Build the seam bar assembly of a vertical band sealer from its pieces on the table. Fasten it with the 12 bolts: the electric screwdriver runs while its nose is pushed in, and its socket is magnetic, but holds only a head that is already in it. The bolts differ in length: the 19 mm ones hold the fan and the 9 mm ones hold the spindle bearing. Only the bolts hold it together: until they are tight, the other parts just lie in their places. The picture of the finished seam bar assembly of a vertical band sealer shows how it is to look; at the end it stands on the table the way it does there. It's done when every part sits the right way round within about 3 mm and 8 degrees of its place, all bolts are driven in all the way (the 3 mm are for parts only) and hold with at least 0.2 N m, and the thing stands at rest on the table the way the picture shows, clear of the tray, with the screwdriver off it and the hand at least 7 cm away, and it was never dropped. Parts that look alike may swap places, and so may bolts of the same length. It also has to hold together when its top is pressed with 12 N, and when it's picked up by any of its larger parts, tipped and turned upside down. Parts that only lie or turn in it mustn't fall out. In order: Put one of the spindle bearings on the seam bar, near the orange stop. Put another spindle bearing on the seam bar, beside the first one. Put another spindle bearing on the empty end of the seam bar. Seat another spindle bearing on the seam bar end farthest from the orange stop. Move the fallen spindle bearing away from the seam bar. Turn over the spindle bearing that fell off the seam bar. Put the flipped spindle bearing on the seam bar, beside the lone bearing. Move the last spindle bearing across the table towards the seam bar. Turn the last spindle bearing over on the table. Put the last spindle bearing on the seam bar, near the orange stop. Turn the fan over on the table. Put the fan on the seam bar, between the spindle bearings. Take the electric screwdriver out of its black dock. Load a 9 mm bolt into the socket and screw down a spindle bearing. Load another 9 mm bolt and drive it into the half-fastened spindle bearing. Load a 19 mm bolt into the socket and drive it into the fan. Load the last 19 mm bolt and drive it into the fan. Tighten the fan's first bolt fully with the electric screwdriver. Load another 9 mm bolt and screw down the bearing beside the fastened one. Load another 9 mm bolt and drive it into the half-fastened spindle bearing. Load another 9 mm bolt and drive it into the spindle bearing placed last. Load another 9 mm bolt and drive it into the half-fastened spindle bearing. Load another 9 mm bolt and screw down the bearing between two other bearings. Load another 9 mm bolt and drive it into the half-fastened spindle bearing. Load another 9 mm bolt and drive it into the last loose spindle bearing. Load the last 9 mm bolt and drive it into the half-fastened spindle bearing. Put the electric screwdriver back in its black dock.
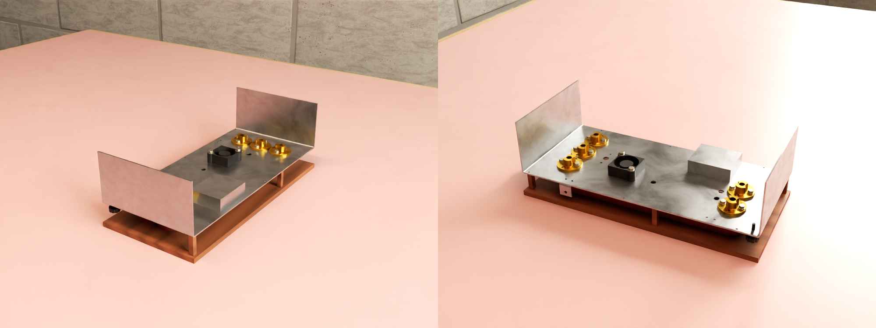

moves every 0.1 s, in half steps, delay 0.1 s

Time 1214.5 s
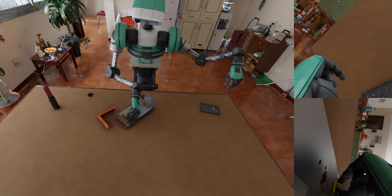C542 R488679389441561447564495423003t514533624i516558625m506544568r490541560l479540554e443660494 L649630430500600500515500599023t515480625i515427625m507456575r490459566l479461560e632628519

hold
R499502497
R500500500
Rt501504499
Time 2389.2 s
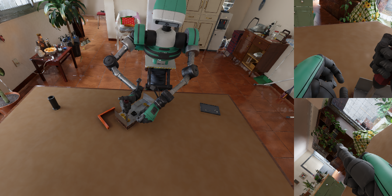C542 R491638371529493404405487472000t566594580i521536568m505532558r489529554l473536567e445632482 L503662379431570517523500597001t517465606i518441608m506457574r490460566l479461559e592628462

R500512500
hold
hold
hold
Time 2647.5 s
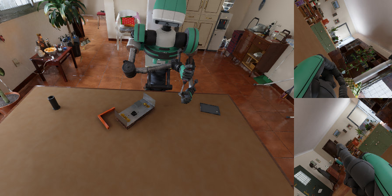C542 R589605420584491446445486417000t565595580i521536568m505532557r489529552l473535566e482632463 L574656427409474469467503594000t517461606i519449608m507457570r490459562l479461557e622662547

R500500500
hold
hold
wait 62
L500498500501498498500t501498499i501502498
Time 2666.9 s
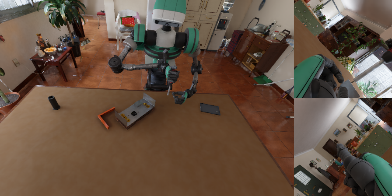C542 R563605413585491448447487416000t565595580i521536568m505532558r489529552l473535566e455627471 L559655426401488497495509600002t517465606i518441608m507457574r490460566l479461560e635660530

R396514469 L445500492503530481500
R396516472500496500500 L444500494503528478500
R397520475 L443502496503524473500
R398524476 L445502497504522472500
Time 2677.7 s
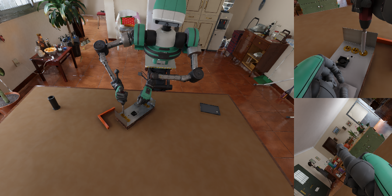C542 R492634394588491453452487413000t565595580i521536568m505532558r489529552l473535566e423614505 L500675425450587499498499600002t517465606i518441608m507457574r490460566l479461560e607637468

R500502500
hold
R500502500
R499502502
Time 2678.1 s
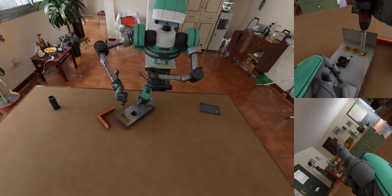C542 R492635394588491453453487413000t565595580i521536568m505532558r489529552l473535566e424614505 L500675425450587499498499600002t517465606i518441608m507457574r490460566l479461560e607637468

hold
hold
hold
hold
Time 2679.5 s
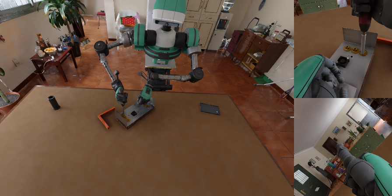C542 R492637394588491453452487413000t565595580i521536568m505532558r489529552l473535566e424615504 L500675425450587499498499600002t517465606i518441608m507457574r490460566l479461560e607637468

R503512499
R502514501
R502514501
hold
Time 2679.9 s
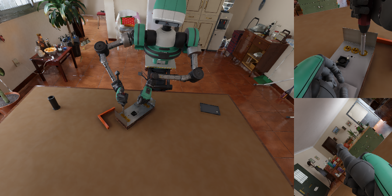C542 R492638394588492453452487413000t565595580i521536568m505532558r489529552l473535566e424615504 L500675425450587499498499600002t517465606i518441608m507457574r490460566l479461560e607637468

R500512500
hold
hold
hold
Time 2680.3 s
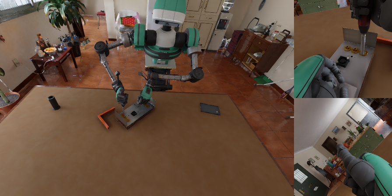C542 R492638394588492453452487413000t565595580i521536568m505532558r489529552l473535566e424615504 L500675425450587499498499600002t517465606i518441608m507457574r490460566l479461560e607638468

hold
hold
R502510501
hold
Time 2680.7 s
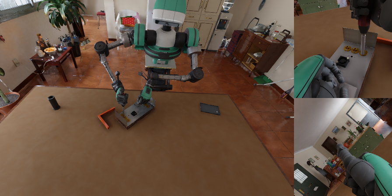C542 R492638394588492453452487413000t565595580i521536568m505532558r489529552l473535566e424615504 L500675425450587499498499600002t517465606i518441608m507457574r490460566l479461560e607638468

hold
R502512501
hold
R500512500
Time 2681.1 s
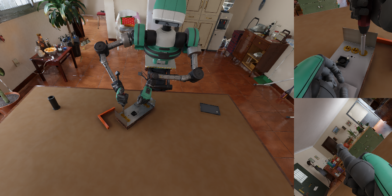C542 R493638394588493453453486413000t565595580i521536568m505532558r489529552l473535566e424616504 L500675425450587499498499600002t517465606i518441608m507457574r490460566l479461560e607637468

hold
hold
hold
hold
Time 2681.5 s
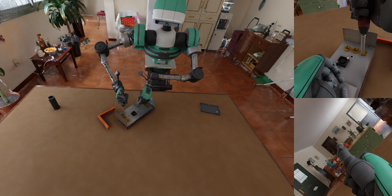C542 R493638394588493453453486413000t565595580i521536568m505532558r489529552l473535566e424616504 L500675425450587499498499600002t517465606i518441608m507457574r490460566l479461560e607637468

hold
hold
hold
hold
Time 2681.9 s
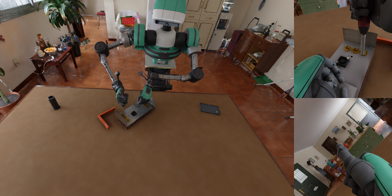C542 R493638394588493453453487413000t565595580i521536568m505532558r489529552l473535566e424616504 L500675425450587499498499600002t517465606i518441608m507457574r490460566l479461560e607637468

hold
hold
R500510500
hold
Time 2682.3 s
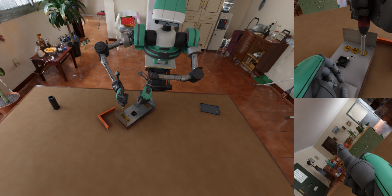C542 R493638394588493453453487413000t565595580i521536568m505532558r489529552l473535566e424616504 L500675425450587499498499600002t517465606i518441608m507457574r490460566l479461560e607637468

hold
hold
R499510502
hold
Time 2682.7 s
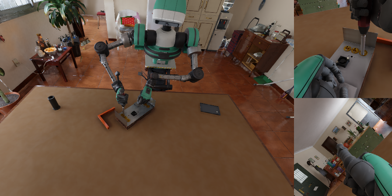C542 R493639394588493453453487413000t565595580i521536568m505532558r489529552l473535566e424616504 L500675425450587499498499600002t517465606i518441608m507457574r490460566l479461560e607637468

Rl500501496
hold
hold
hold
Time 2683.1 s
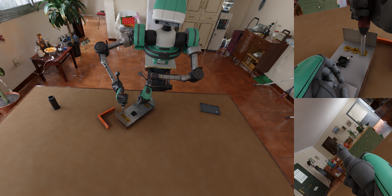C542 R492639394588492453453487413000t565595580i521536568m505532558r489529552l473535566e424616504 L500675425450587499498499600002t517465606i518441608m507457574r490460566l479461560e607637468

hold
hold
hold
R500510500i501501496
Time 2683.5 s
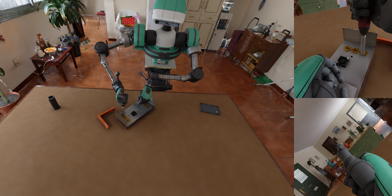C542 R492639394588492454453486413000t565595580i521535567m506531557r489529552l473534566e424616504 L500675425450587499498499600002t517465606i518441608m507457574r490460566l479461560e607637468

hold
hold
hold
hold
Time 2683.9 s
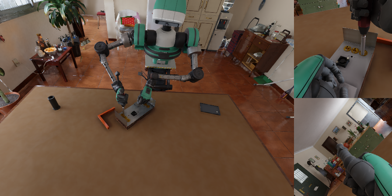C542 R492639394588492453453486413000t565595580i522535567m506532557r489529552l473534566e424616504 L500675425450587499498499600002t517465606i518441608m507457574r490460566l479461560e607637468

R500506500
R499500502
R499494502e498492499
R498488503
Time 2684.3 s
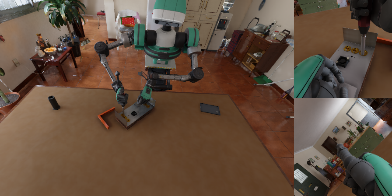C542 R492638394588492453453487413000t565595580i522535567m506532557r489529552l473534566e424616504 L500675425450587499498499600002t517465606i518441608m507457574r490460566l479461560e607638468

R498484503
R498474503498500499500 L500500500
R501476503
R501484503
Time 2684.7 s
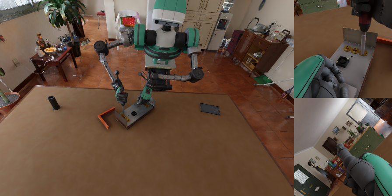C542 R492636394588491453452487413000t565595580i522535567m505532557r489529552l473534566e424614504 L500675425450587499498499600002t517465606i518441608m507457574r490460566l479461560e607637468

hold
hold
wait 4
R500498500
hold
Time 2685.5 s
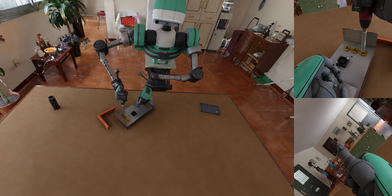C542 R492634394588491453452487413000t565595580i522535567m505532557r489529552l473534566e423613505 L500675425450587499498499600002t517465606i518441608m507457574r490460566l479461560e607637468

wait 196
Lt500502503i499497504
Lt500513513i497485514
Lt501526518i497468517
Lt499537513i498463509
Lt499532504i500472500
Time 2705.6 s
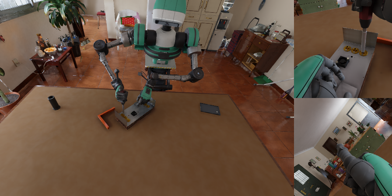C542 R492634394588491453452487413000t565595580i522535567m505532557r489529552l473534566e423613505 L500675425450587499498499600025t518479620i515422624m507457574r490460566l479461560e607637468

Lt497520498
hold
hold
hold
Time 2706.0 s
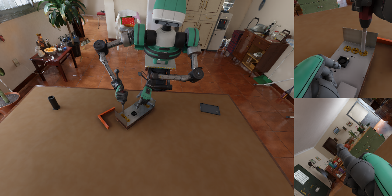C542 R492634394588491453452487413000t565595580i522535567m505532557r489529552l473534566e423613505 L500675425450587499498499600071t515511623i515394624m507457574r490460566l479461560e607637468

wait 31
Lt500498501i500502501
hold
hold
hold
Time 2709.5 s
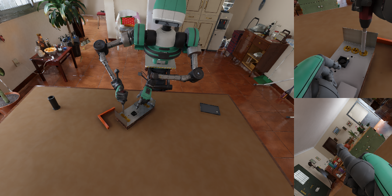C542 R492634394588491453452487413000t565595580i522535567m505532557r489529552l473534566e423613505 L500675425450587499498499600071t515512623i515395624m507457574r490460566l479461560e607637468

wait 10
R500492500 L502486501500496500500t500494501i500507501
R500476500 L502456501502490497500e490482486
R499462502 L511428502507484493500i500507500
R501454503 L528416504511478491500i500505500
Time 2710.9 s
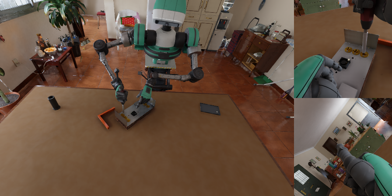C542 R492632394588491453452487413000t565595580i522535567m505532557r489529552l473534566e423612505 L501672425450587498495499600062t515506624i515402625m507457574r490460566l479461560e607636468

R507452504 L555430503512472489500t500499500i500505500
R520454506 L585458501511472488500i500506500e534484492
R538462508 L606486499511474488500t500505499i500505500
R556468513 L616498498511476491500i500505500
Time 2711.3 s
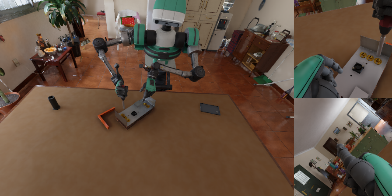C542 R493624395588491453452487413000t565595580i522535567m505532557r489529552l473534566e422609507 L508659425456590497480493598056t515503625i515408625m507457574r490460566l479461560e608632465

R565472517500502500500 L615498500511474491500i500506500e569496515
R567474518 L614498501509474489500i500506500
R567474518 L614498501508474488500i500505500
R567474518502502501500 L616500503509474489500i500505500
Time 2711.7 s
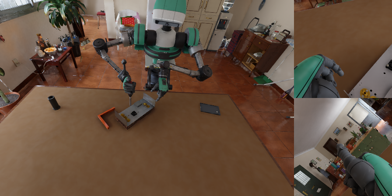C542 R505617398587490452452487414000t565595580i522535567m505532557r489529552l473534566e423611504 L533658425463593496460488591057t515508624i515417625m507457574r490460566l479461560e622631467

R564474519 L617500501509474489500i500505500e570488525
R564474519501502503500 L617502501508474491500i500505500
R565474517499502502500e517510463 L617504501508474491500i500505500
R568476516 L614504501508474491500i500505500
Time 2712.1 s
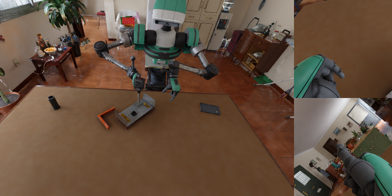C542 R518613401587491451451487414000t565595580i522535567m505532557r489529552l473534566e425613499 L556658426470595495444486582053t515508624i515423625m507457574r490460566l479461560e636630473

R568476516500502500500 L615502500508474491500i500505500
R568478516 L615500500507474490500i500505500e560476540
R570476518 L616498503507474490500i500505500
R570478520502502501500 L613498503506472492500i500505500
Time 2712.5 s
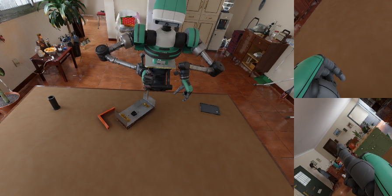C542 R530609404586490450449487415000t565595580i522535567m505532557r489529552l473534566e431617490 L577658426475597495431486571051t515508624i515429625m507457574r490460566l479461560e649627481

R572480521 L612502505507472493500i500505500
R572484519 L610502504506472492500i500505500
R570486518500502500500e552518451 L610502501506474492500i500505500e543466543
R568486516 L611500499506474492500i500505500
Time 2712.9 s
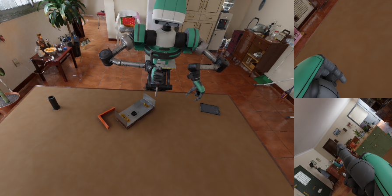C542 R546604409586491449449488415000t565595580i522535567m505532557r489529552l473534566e440621481 L603659427482598495417487554047t515508624i515435625m507457574r490460566l479461560e659622491

R567486518 L613498500506474492500i501505500
R569486519499502502500 L611498502506472492500
R570486520e568512459 L609496503504472493500t500490502i501508497m500500499r500500499l500500499
R572488519502502501500 L609496503504472493500t500476503i503519492m500500497r500500497l500500497
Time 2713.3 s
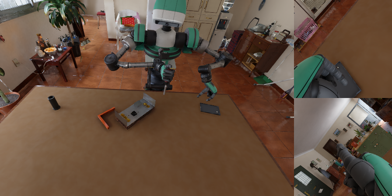C542 R560602412585490448448487416000t565595580i522535567m505532557r489529552l473534566e451625472 L625659427488599496408490538044t515508624i516441626m507457574r490460566l479461560e666615500

R572490519502502501500 L607500501506472492500t501463500i505527485l501500497
R572490519 L607514501504470491500t502466498i505522487m500500497r500500497l501499497
R569490519500502500500e575506473 L591538500504468491500t501478496i502511493m500500497r500500497l501499498
R567492518 L562574500503468492500t502474488i501505499m500500497l500500498
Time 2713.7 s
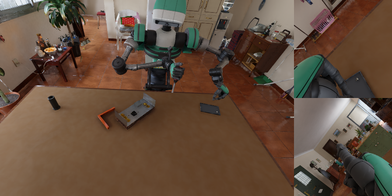C542 R574600416584491447446487417000t565595580i522535567m505532557r489529552l473534566e466628465 L647659427493600497402494518000t516474626i521467613m507456571r490460563l479461556e670610506

R563494518502502501500 L529594500504472493500t502476488i501504499m500500497r500500497l500500498
R552494515502502501500 L508590498503476492500t502479491i501504499m500500497l500500498e479538474
R537494513 L500564500502482494500t502479492m500500497r500499497l500499498
L497532501m500500497l500499498
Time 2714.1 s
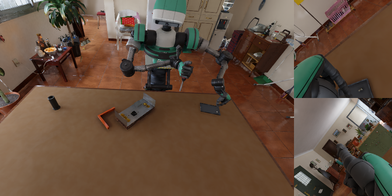C542 R587599419584491446445488417000t565595580i522535567m505532557r489529552l473534566e480629462 L656676427498600500400498498000t515474624i520467615m507456567r490460559l479460554e667616503

Lt502480493i500502499m500499498r500499498
R499498502 Lt502482494i500501500m500499498r500499498l500499499
Lt502483495i500499501r500499499l500499499
Lt502485495i500498501r500499499
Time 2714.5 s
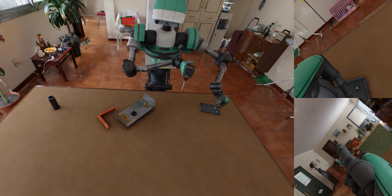C542 R589598420584491446445488417000t565595580i522535567m505532557r489529552l473534566e483629461 L656680427500600500400500494000t515474624i520467615m507455563r490458556l478459551e666618502

Li499498501r500499499
L500498500
Lt502483494i500501500
Lt503482494i501505497
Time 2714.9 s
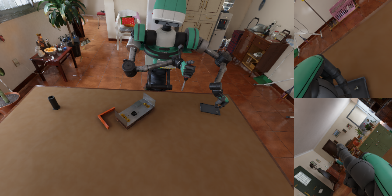C542 R589598420584491446445488417000t565595580i522535567m505532557r489529552l473534566e483629461 L656680427500600500400500494000t514472623i520464616m507455563r490457556l478458551e666618502

Lt504481493i502506496
hold
Lt504482494
hold
hold
Li501506496
Lt503483494
Li501506497
hold
Lt504484495
Li501505497
Lt504485495i501504497
Lt504486496
Li501503498
Lt503485495i501504497
Li501505497
Lt503484495
Lt504483494i502507496
hold
hold
Lt504484495i501506496
hold
hold
Lt504485495
Li501505497
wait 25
L501502496t503492498i501506500m500499498r499499498l500499499
